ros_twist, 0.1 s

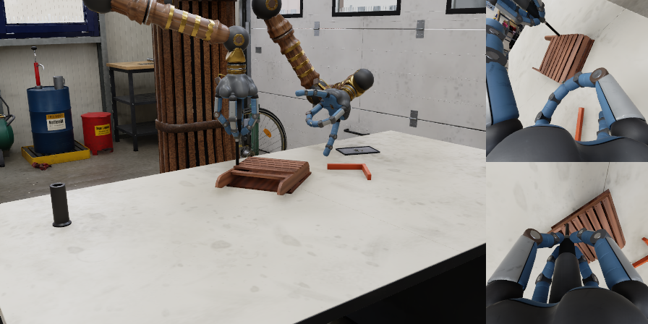R 550 -215 932, -2 0 -100, 70 72 -1, 23, tips 0 -22 178, 22 -1 178, 0 21 178, -20 0 179. L 563 88 910, 1 -86 -50, -100 -1 0, 0, tips 0 7 162, 133 0 167, 1 -7 162, -133 0 167. Base. Camera 1903 -1074 1266, -81 53 -27, 55 84 -2

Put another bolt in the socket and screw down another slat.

right_twist: {linear: {x: 0.005, y: 0.001, z: 0.044}, angular: {x: 0.00, y: 0.00, z: 0.00}}
right_gripper: {position: 0.008}
right_thumb: {thumb_x: 0.000, thumb_y: 0.000, thumb_z: 0.000}
right_index: {index_x: 0.000, index_y: 0.000, index_z: 0.000}
right_middle: {middle_x: 0.000, middle_y: 0.000, middle_z: 0.000}
right_ring: {ring_x: 0.000, ring_y: 0.000, ring_z: 0.000}
left_twist: {linear: {x: 0.000, y: 0.000, z: 0.000}, angular: {x: 0.00, y: 0.00, z: 0.00}}
left_gripper: {position: 0.000}
left_thumb: {thumb_x: 0.000, thumb_y: -0.006, thumb_z: -0.010}
left_index: {index_x: 0.000, index_y: 0.000, index_z: 0.000}
left_middle: {middle_x: -0.005, middle_y: 0.010, middle_z: -0.010}
left_ring: {ring_x: 0.000, ring_y: 0.000, ring_z: 0.000}
cmd_vel: {linear: {x: 0.000, y: 0.000}, angular: {z: 0.00}}
